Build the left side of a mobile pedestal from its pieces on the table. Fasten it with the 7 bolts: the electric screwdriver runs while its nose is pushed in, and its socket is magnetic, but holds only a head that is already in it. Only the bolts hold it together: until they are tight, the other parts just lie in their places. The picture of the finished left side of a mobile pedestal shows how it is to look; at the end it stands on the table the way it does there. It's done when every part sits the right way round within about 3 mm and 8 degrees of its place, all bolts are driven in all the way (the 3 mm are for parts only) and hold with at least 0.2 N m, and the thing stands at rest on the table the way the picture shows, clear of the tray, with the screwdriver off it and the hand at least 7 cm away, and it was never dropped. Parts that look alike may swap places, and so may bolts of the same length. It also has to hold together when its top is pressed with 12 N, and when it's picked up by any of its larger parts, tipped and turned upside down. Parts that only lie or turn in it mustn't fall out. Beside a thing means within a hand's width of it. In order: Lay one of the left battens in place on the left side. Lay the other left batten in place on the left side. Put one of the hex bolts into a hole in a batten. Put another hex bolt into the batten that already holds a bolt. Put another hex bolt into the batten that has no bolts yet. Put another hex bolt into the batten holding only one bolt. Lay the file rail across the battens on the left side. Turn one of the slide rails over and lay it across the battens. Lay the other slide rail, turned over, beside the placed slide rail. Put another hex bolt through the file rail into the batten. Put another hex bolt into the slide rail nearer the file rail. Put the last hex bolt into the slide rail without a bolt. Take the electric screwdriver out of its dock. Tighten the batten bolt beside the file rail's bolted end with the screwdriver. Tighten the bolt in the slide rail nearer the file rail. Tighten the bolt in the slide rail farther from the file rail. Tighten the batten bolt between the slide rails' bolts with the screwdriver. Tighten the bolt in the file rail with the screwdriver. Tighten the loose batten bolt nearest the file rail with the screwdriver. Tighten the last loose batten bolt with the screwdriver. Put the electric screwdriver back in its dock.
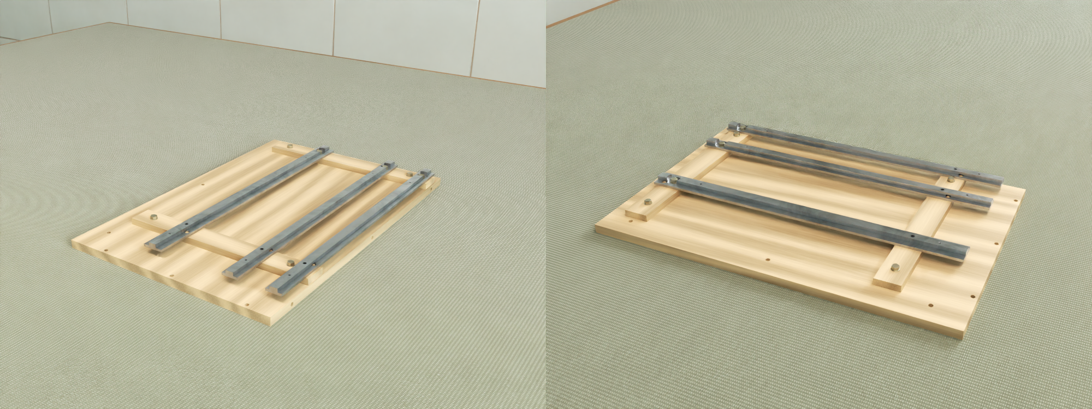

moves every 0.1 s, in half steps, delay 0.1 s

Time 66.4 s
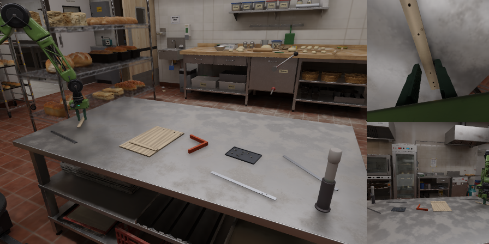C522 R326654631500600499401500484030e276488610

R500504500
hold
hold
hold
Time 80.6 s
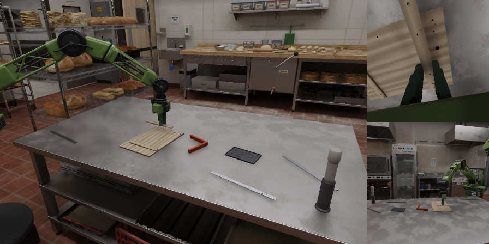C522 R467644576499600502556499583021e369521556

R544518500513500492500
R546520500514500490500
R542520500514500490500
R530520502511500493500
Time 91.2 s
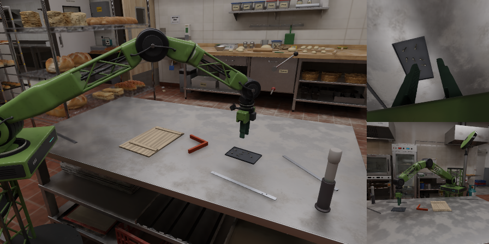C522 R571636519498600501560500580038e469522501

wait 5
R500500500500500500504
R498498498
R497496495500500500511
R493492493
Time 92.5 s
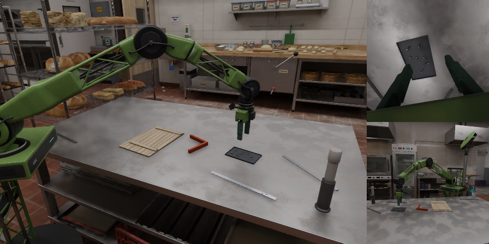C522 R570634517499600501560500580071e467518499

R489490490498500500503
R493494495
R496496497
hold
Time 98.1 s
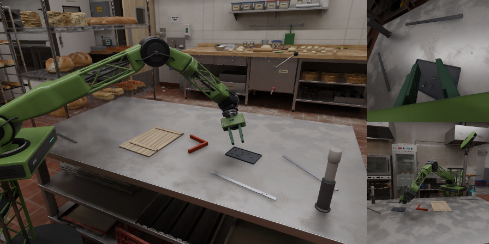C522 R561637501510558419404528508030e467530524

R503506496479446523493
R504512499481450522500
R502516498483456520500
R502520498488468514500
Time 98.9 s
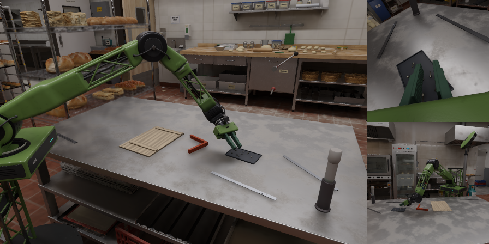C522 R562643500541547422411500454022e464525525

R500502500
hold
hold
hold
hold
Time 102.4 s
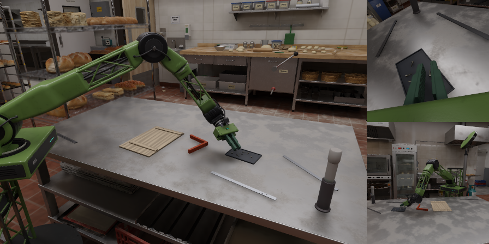C522 R562645500541547422412500453009e465526525

R502522500
R502520500
R502518502500498500500
R500512502
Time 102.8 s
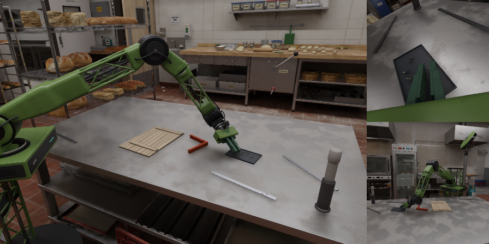C522 R563649500543547423412500452010e466530526

R500508502
R500508500
R498506500
R498504500
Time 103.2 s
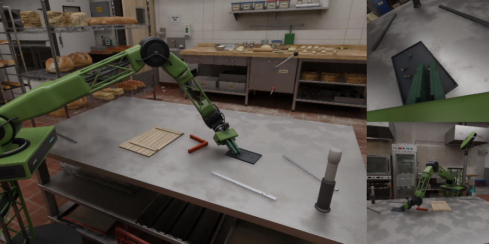C522 R563652501543547423413500451010e466531526

hold
hold
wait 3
R500502500500500500490
hold
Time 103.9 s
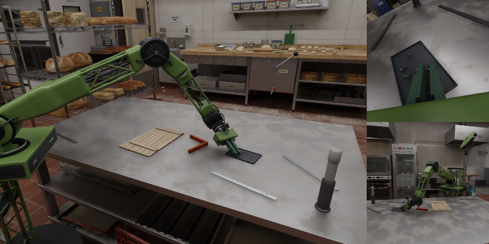C522 R563652501543547423413500451009e466531526

hold
hold
hold
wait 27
R500500500502500500500
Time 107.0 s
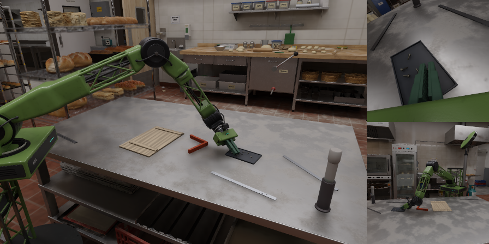C522 R563652501543547423413500451005e466531526

R500494500504500503500
R500484502505496505500
R502472502507494509500
R499462504510492514500
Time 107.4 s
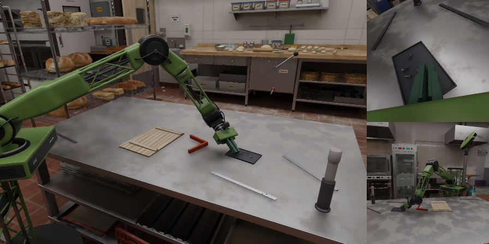C522 R563650501543550425414499449005e466529525

R490460513514488518500
R479460523517486521500
R463472535519486523500
R449484547519486523500
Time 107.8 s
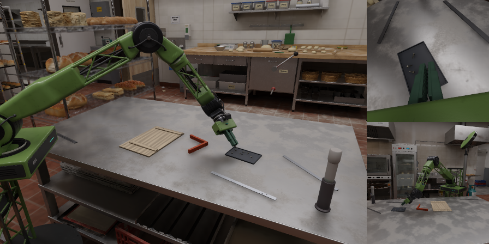C522 R559641505542564435419493441005e461516522

R435494558521486525500
R428500565521484525500
R426504568521484525500
R425504570522486527500
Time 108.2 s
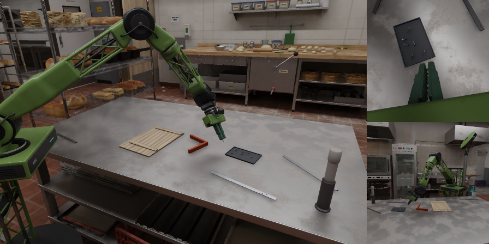C522 R545640518536579451429489431005e453503523

R427502571522486527500
R425500570520484527500
R422498570521484525500
R420496568523484525500
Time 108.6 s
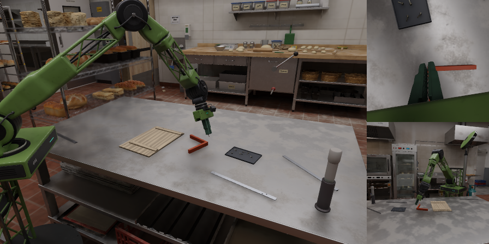C522 R529640534524591468440488421005e446494526

R420496568522484527500
R422498566520484527500
R422498568520484527500
R422498568522484527500
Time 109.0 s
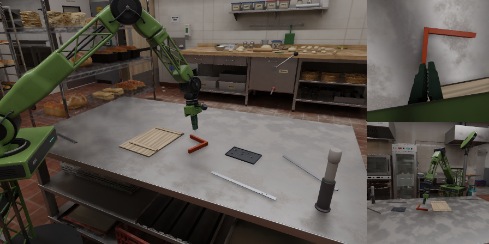C522 R511639549509598485452491413005e440487529

R422498566522484527500
R427498562519486525500
R440506554515488520500
R456516542514490516500
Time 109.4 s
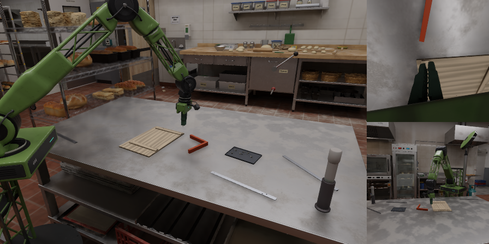C522 R495639563493600499464497407005e436485532

R472526524509494511500
R484528512503498506500
R493520505
R498512502
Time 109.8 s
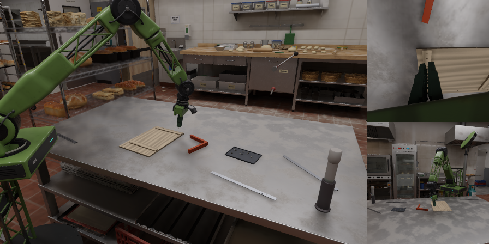C522 R489644568486599504468499405005e437488535

hold
hold
hold
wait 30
R500504500
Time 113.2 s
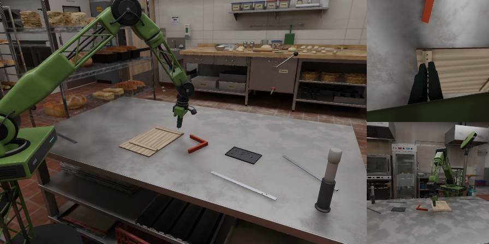C522 R489645568486599504468499405005e438489535

R500508500
R500514502
R500518502
R502520502
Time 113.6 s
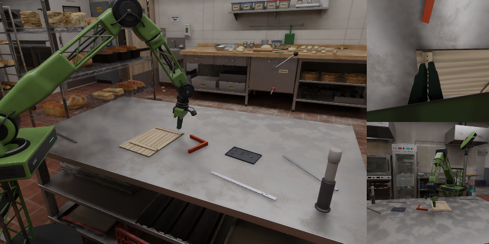C522 R489647568485599504468499405005e439490536

R502516502
R500512502
R498510500
hold
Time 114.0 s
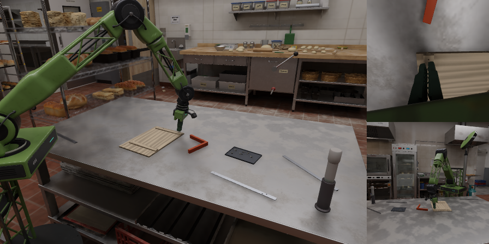C522 R489651568485599504468499405005e440493537

R498504500
hold
R496504501
R496506501
R498504502502500502500
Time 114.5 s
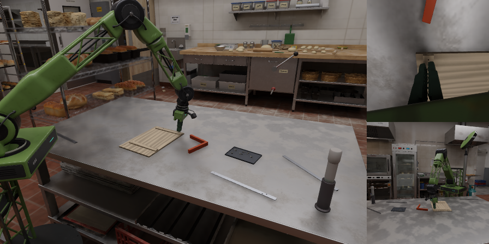C522 R489651569486599504468499405005e440493537

R496502501503500506500
R498502500505500511500
R498502500506500515500
R500502500506500517500
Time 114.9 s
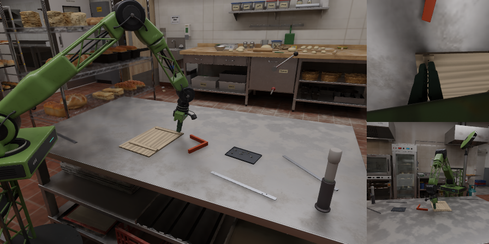C522 R489652569481598506468500405005e442494536

R500502500504500515500
R500500500503500510500
R500500500503500508500
hold
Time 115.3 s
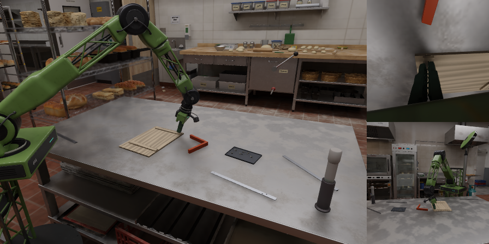C522 R488652569471595509468499405005e445498534

hold
R500498500
hold
hold
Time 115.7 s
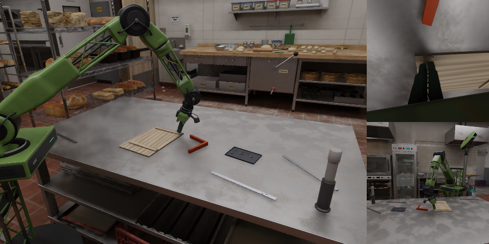C522 R488652569469595510468500405005e446499534

hold
hold
R500500500500500500514
R500500500500500500506
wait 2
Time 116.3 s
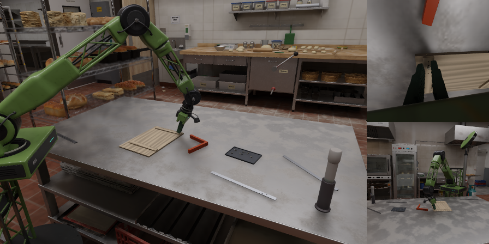C522 R488652569469595510468500405012e446499534

R500498500
R500494500
R500488500
R500472500
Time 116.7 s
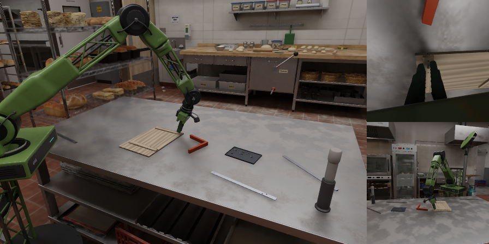C522 R488651569469595510468500405012e446499534

R500458500
R500448500
R500446498
R498458498
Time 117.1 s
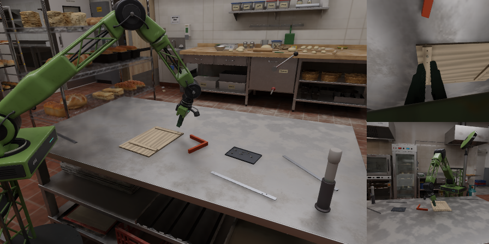C522 R488641569469595510468500405012e442493532

R500474500
R500488502
hold
hold
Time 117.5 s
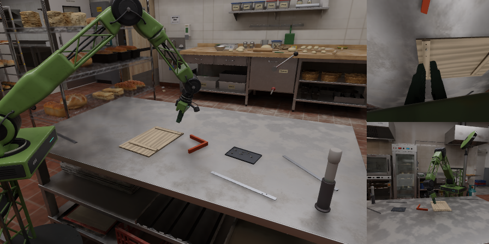C522 R488636569469595510468500405012e440489531

hold
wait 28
B499501501
B493505511
R500500500 B484512525
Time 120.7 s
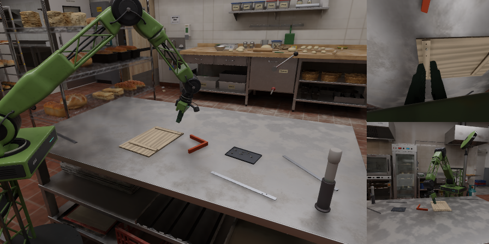C522 R487636570469595510468500405012e439489531

B478517535
B480515532
B490509517
hold
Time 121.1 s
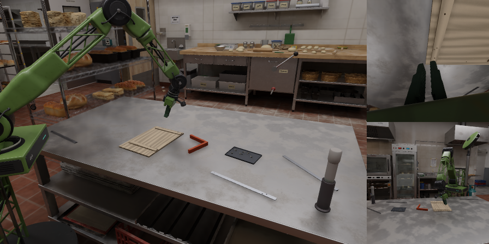C522 R468636592469595507477499403012e425489548

hold
hold
hold
hold
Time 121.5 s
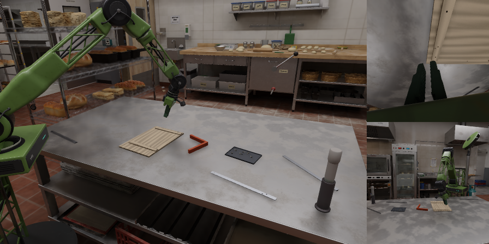C522 R469636591468595507477500403012e424489549

hold
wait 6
R507500495498500498500
R516500488497502494500
R532502474496502487500
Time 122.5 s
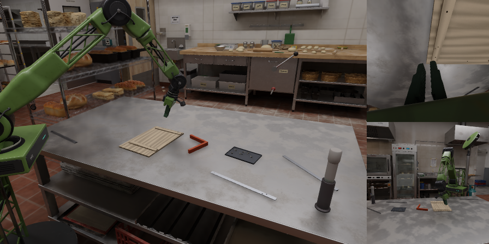C522 R469636591469595507477499403012e424489549

R550506459492504483500
R564508444491506477500
R574510436490506472500
R578506430488506470500
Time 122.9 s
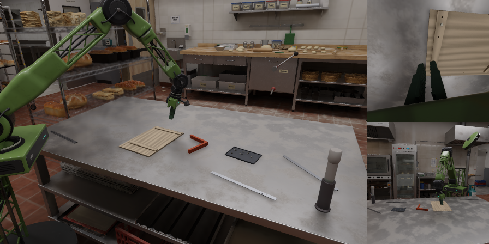C522 R480637582481598503474497404012e425488545

R581506429486506468504
R581504429486506468500
R583504429486506468500
R582504431486506468500
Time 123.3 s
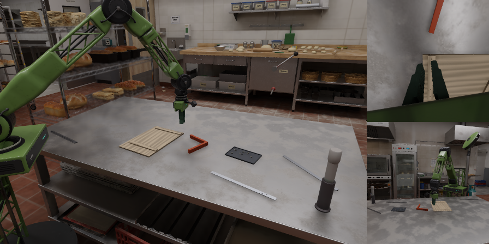C522 R497639566504600494468495405015e428487539

R582500431486506468500
R578500432486506468500
R573500438488506470500
R573500440488504472500
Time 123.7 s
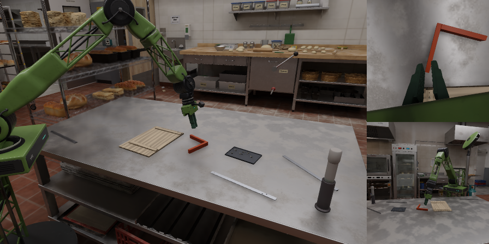C522 R515639551526595483463494408016e432489534

R573500442488504472500
R573502444488506470506
R571500441488506470500
R573500440488506472500
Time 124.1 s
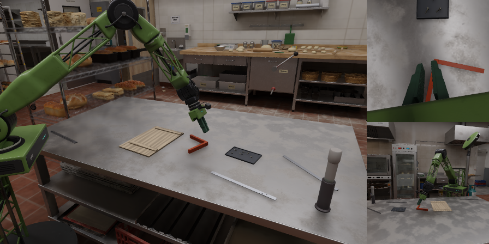C522 R531640537544586474458494410016e437493530

R576498434488506470500
R578500430488506468500
R578500430486506468500
R578496432486506468500
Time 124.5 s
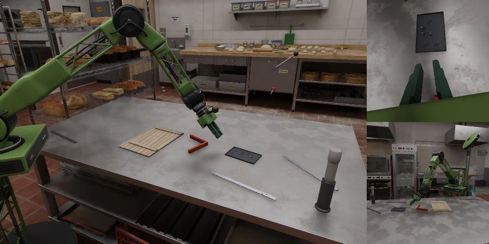C522 R547640523559572465452496412022e444501525

R571500437488506468500
R564504446488504472500
R550514461491504479500
R534518472494502483500
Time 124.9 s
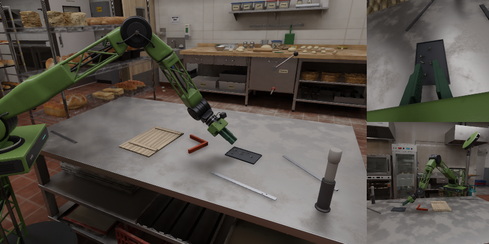C522 R563640509571554456448499414022e451512520

R518518486
R507514493
R501508496498502498500
R500504500
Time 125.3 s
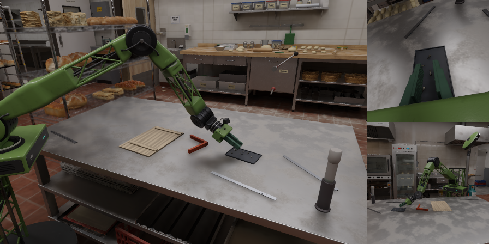C522 R568644505575548454448500415022e455518518

R500500502500500500500
R500498500
hold
hold
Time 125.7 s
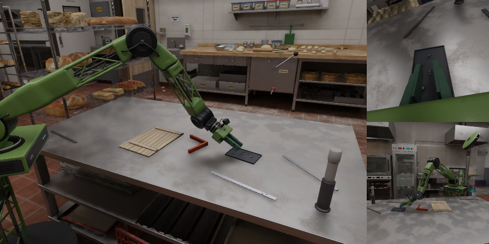C522 R568644505575548453447500415022e455519518

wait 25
R500502500500500500497
R502504500500498500500
R502510500500496500490
R502516502500494500500
R503520505500494500500
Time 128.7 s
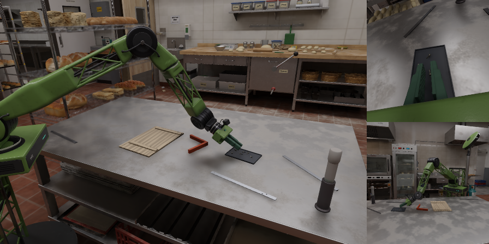C522 R568645505575548455448500414012e456520518

R504522503500496500500
R502522500500496500500
R500518500
R500512500
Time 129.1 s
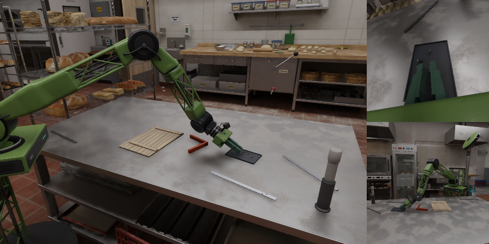C522 R569650506577548457451500413012e457523518

R502508500
R502506500
hold
hold
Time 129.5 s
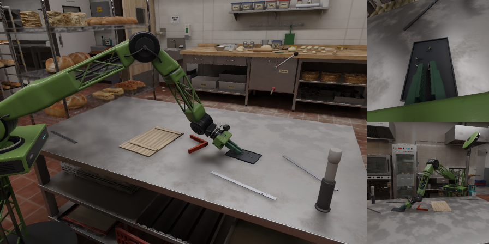C522 R569652506577547458452500412012e458524518

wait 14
R500504500500500500494
R500504500500500500494
R500504500500500500494
hold
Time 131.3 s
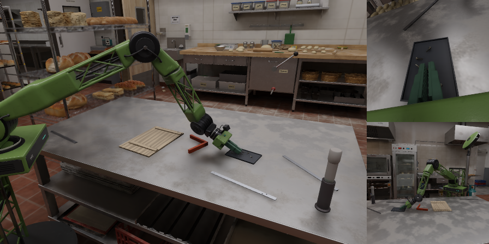C522 R569652506577547458452500412006e458524518

hold
hold
hold
hold
R500504498
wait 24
R500502498
R498496498501500504500
R498488500503500508500
R498472500506498513500
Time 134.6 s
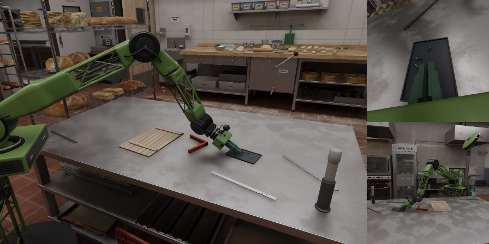C522 R569652506577548458452500412005e458524518

R495464503508498517500
R484460510509498521500
R470464524511496526500
R455472536511496524500
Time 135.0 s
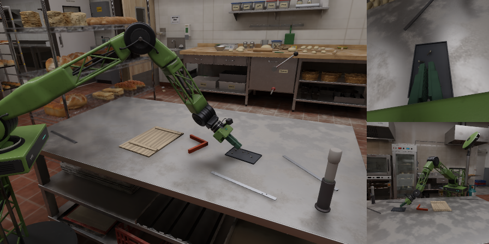C522 R567645507571559462453499412005e454514515

R443484547509496521500
R430494555509498521500
R419498559509498523500
R416500563509496523500
